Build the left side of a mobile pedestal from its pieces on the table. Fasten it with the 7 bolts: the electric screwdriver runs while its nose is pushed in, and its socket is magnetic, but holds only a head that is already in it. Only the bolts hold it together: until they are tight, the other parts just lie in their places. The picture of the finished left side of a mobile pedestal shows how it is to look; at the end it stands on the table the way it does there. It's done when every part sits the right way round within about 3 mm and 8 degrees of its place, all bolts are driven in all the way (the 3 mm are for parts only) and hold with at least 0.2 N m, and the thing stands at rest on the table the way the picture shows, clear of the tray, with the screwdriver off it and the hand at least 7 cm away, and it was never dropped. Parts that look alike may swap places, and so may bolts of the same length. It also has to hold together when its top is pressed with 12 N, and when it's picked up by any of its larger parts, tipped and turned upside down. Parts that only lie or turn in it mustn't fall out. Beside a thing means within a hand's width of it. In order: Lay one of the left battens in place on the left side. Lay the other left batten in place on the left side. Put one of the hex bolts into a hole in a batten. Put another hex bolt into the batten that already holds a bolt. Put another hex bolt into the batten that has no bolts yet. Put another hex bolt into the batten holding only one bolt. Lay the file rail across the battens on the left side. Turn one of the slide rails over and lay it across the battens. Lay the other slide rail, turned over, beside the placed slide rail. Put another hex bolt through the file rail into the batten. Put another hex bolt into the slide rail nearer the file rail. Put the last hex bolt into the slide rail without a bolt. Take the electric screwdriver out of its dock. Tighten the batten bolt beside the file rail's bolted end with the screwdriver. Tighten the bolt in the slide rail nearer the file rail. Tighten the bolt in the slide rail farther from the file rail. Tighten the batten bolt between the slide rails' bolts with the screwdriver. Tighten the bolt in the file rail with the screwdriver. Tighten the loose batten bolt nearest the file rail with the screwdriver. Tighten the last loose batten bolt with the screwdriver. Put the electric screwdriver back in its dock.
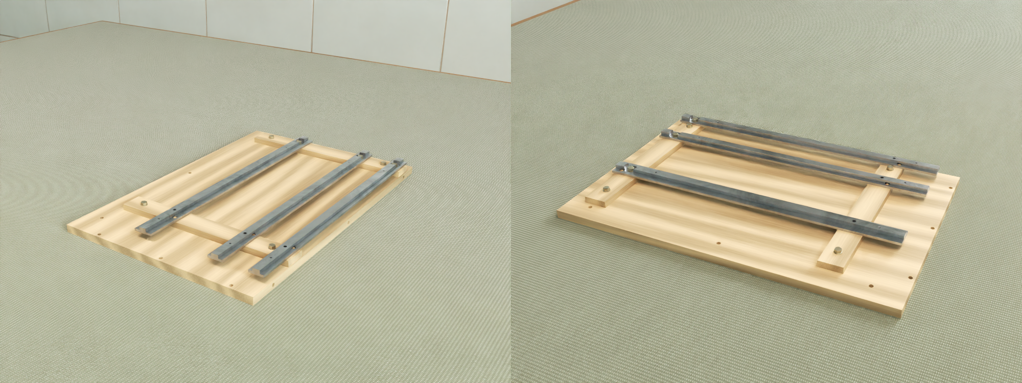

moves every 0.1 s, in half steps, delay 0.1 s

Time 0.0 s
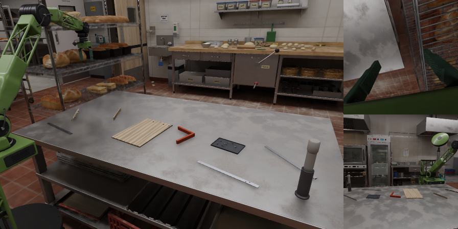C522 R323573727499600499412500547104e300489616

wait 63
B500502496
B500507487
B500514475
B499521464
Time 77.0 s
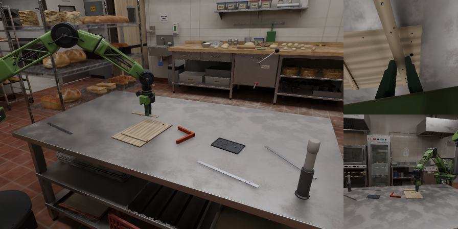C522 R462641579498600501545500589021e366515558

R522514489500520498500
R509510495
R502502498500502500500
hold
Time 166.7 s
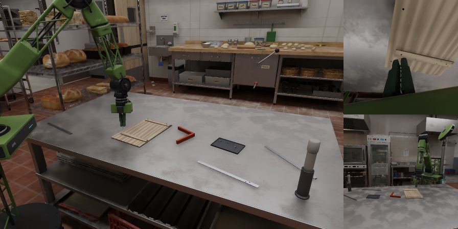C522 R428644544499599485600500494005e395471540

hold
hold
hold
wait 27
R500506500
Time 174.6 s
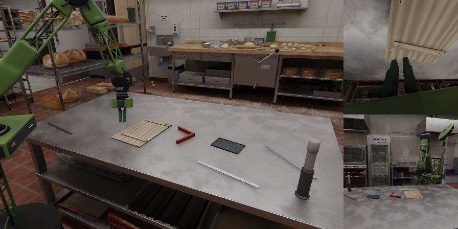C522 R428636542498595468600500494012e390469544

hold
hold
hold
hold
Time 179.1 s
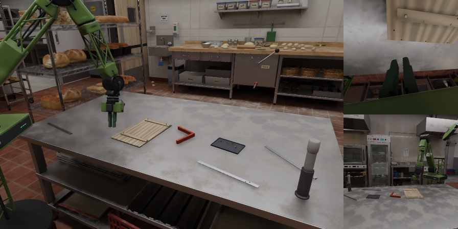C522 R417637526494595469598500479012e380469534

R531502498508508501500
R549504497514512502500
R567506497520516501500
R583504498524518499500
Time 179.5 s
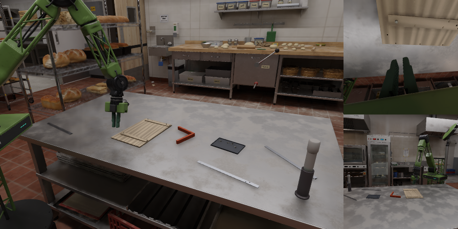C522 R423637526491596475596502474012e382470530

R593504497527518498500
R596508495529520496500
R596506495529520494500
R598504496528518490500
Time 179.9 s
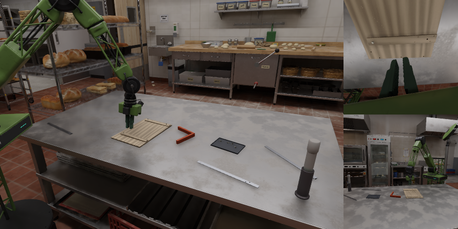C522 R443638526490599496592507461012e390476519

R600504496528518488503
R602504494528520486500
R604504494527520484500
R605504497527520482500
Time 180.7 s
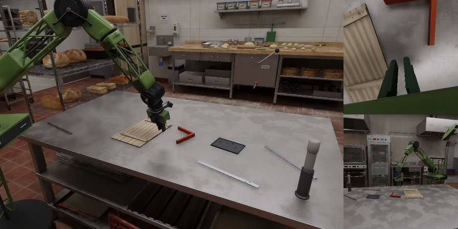C522 R488640524516593534579508439015e404491501

R604498492519522476500
R606498491518524474500
R605498488516524474507
R605500486514524476500
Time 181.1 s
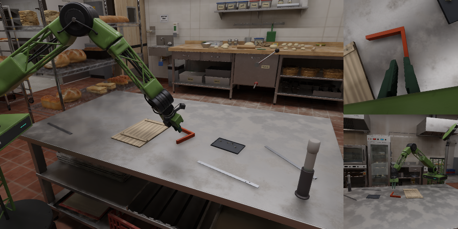C522 R511640522538582542569505428015e410500496

R603500484514524476500
R601500484512524475500
R601500484510526475500
R603498484509528477500
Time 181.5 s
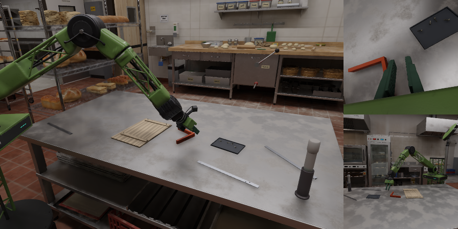C522 R534639518559570541556502417022e417511494

R603500484509528479500
R601500484507528479500
R595502483505528480500
R585506484506526485500
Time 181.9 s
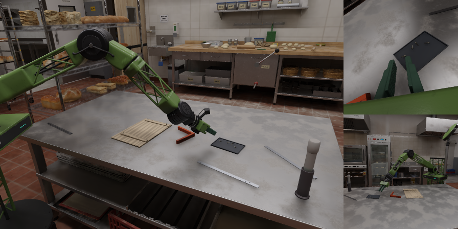C522 R557639514576557531538500407022e423524496

R571512486506520487500
R554518491503514490500
R533522499501510494500
R514518502
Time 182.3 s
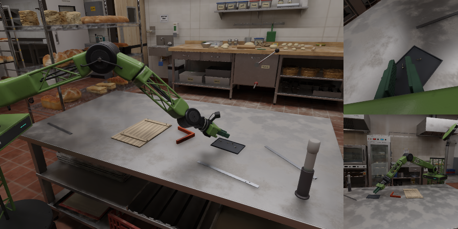C522 R573641510585549521523501403022e428537497

R504512503500502498500
hold
hold
hold
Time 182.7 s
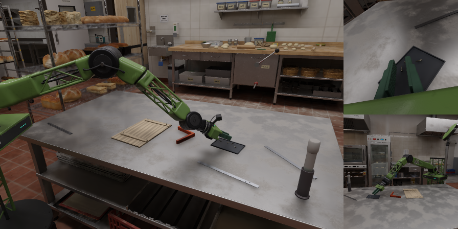C522 R574644511586547519521500402022e429541499

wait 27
R500500500500500500497
R500504500
R500508502500498500492
R499512504
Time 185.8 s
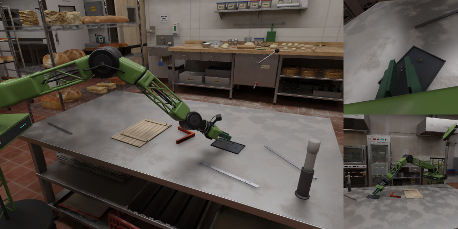C522 R574644511586547519521500402019e429541499

R499516506500498500500
R501522506500496500500
R499524504
R500520502
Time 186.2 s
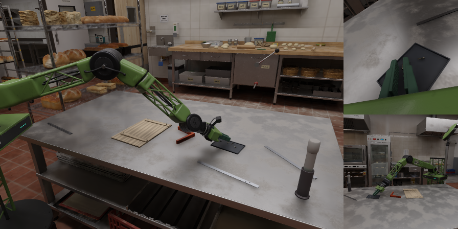C522 R574648512586547521523500403013e430544499

R500514502
R500512502
R500508502
R500506502
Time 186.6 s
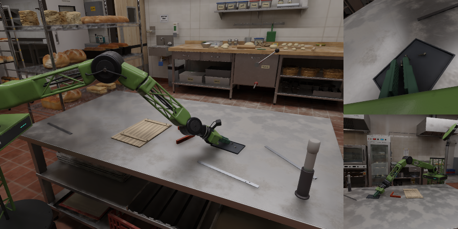C522 R574652512586547521524500403013e431546499

hold
hold
hold
hold
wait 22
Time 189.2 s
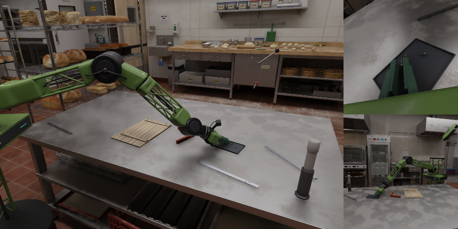C522 R574652512586547521523500403012e431547499

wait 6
R500506502500500502494
R500506502500500502494
R500506502500500500494
R500506500
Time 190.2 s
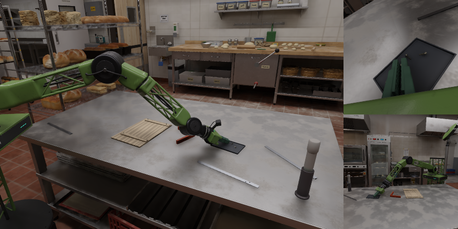C522 R574652513586547521523500403005e431547499

hold
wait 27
R500504500500500502500
R500498500497498506500
R498488500497496508500
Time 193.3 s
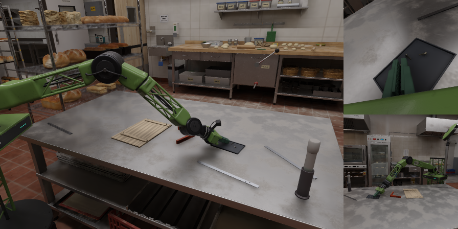C522 R574652513585548521524500403005e431547499

R498478498495496509500
R498472500494496511500
R496472501494496511500
R490478501494496511500
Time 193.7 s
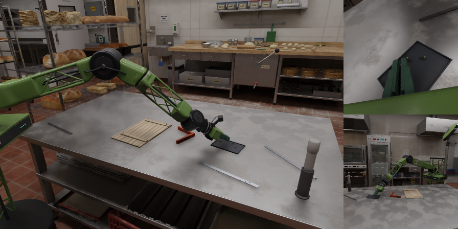C522 R574647513581555522527499404005e430543499

R488484500495496509500
R486484502495496509500
R484482502495496509500
R480484501494496511500
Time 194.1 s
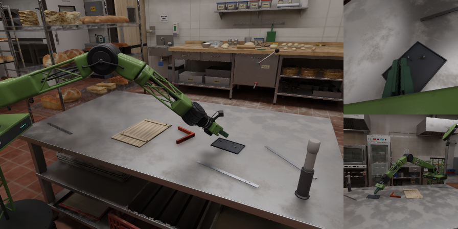C522 R571643513576561522530497405005e428537499

R465492503492496513500
R451492505492494515500
R439490506492492517500
R419498505489492523500
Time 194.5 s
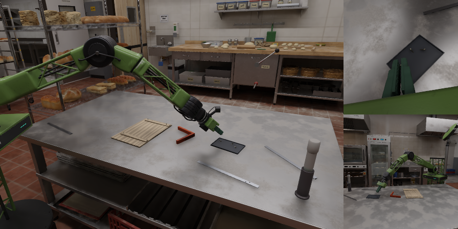C522 R562641514569570521534495406005e425530500

R402498508486492524500
R394498509486490526500
R394500509486490526500
R396502510486490526500
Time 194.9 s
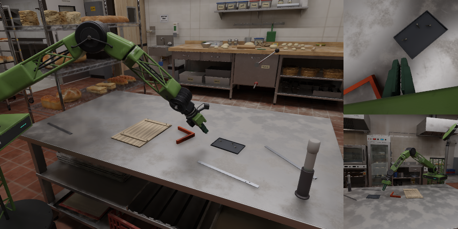C522 R541640515554582518541492409005e419515502

R396498510488490527500
R394498507488490527500
R392498509486490526500
R393498513486490526500
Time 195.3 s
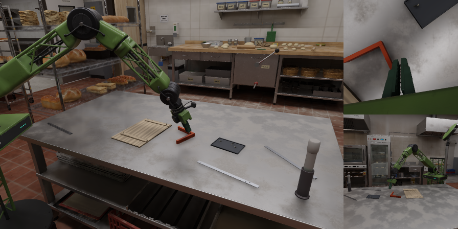C522 R518640517537592513549492413005e412503505

R393498515486490526500
R393500511486490526500
R396498510486490526500
R396496510486490528500
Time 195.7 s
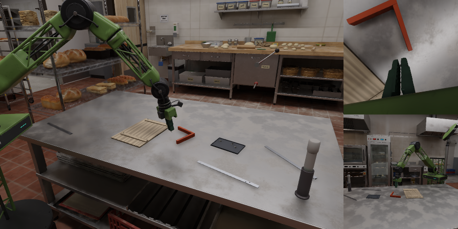C522 R495639520519598505557493418005e405493510

R395494512488490529500
R396494510488492527500
R402500508486492524500
R416506508489492521500
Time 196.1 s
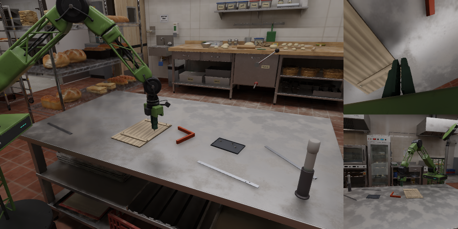C522 R472638522500600496563497423005e400486515

R435516505494494517500
R457526502496496514500
R478528501497498508500
R492524501
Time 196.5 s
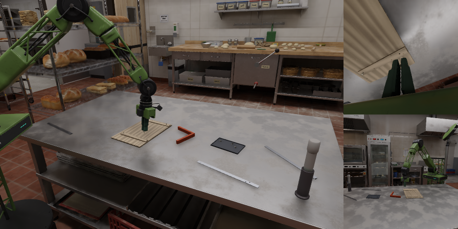C522 R460642522490599490567500425005e399485518

R498514500
hold
hold
hold
hold
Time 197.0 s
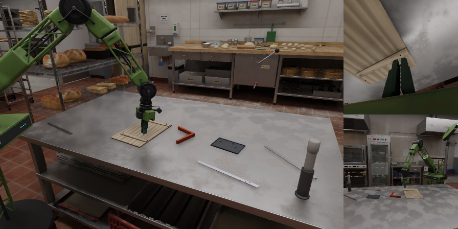C522 R459645522489599490567500425005e400487519

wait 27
R500504500
R500510500
R500516500
R498522502
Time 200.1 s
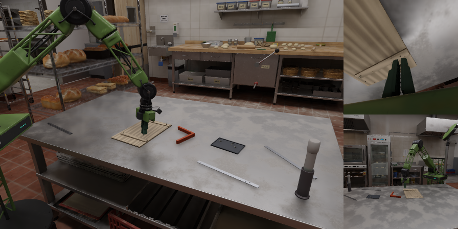C522 R459646522489599490567500425005e401488519

R498524502
R500518502
R502510500
R500506500
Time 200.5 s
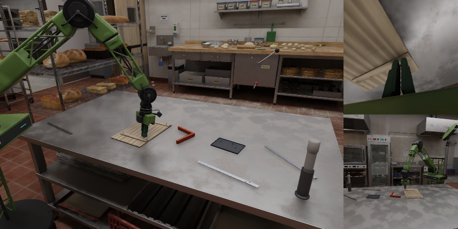C522 R459650523489599490567500425005e403491520

R500506500
R498504498
hold
R497504495
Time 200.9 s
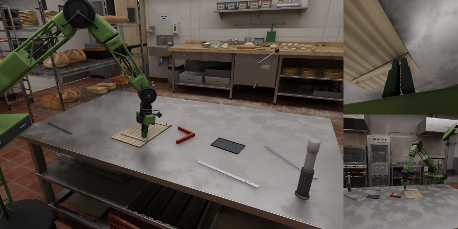C522 R459651523489599490567500425005e403492520

hold
hold
R498504498495500503500
R498502498491500509500
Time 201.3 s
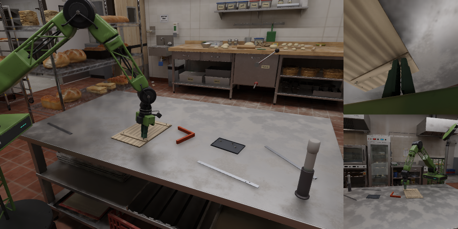C522 R459651522489599490567500425005e403492519

R500504500488500512500
R500504500488500514500
R500502500490500513500
R500500500493500507500
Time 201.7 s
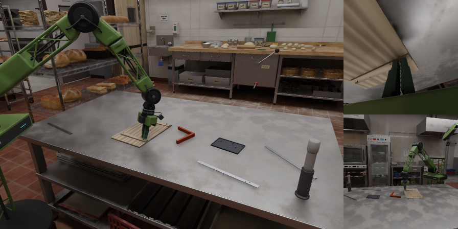C522 R458652522479596482567500425005e406496522

R498500502495500505500
hold
R500502500
hold
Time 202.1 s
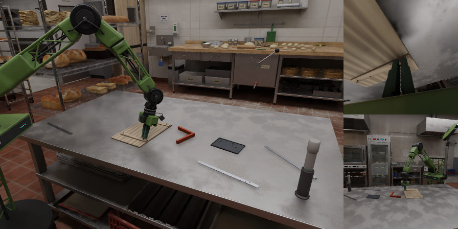C522 R458652522476595479567500425005e407498524

hold
hold
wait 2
R500500500500500500506
hold
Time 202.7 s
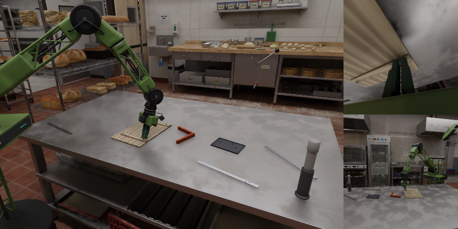C522 R458652522476595479567500425005e407498524

hold
hold
R500498500
R500494500
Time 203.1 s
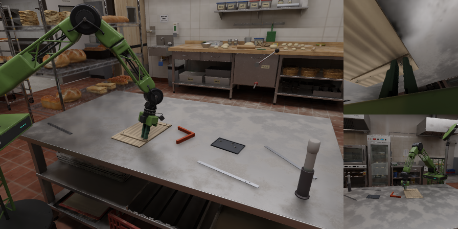C522 R458652522476595479567500425012e407498524

R500486502
R500474502
R500460500
R500448500
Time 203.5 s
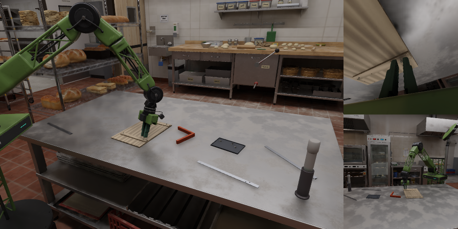C522 R458649522476595479567500425012e405496524

R500444500
R498458500
R498474498
R500488500
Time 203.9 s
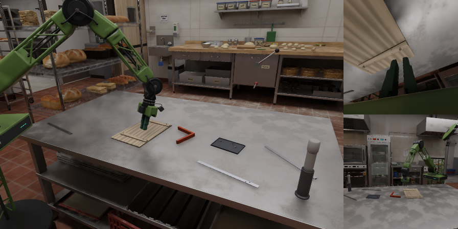C522 R458638522477595479567500425012e401489523

R500496500
hold
hold
hold
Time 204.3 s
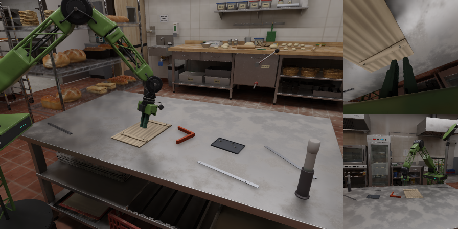C522 R458636522476595479567500425012e400488523

hold
hold
hold
hold
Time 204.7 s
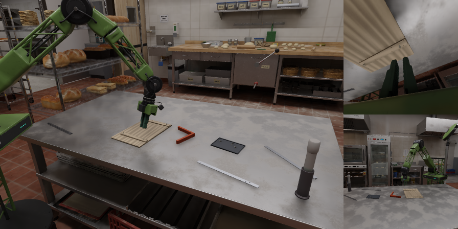C522 R458636522476595479567500425012e400488523

hold
hold
hold
hold
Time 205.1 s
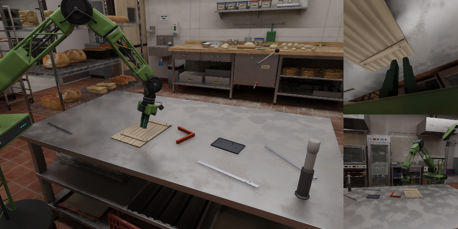C522 R458636522476595479567500425012e400488523

hold
hold
hold
hold
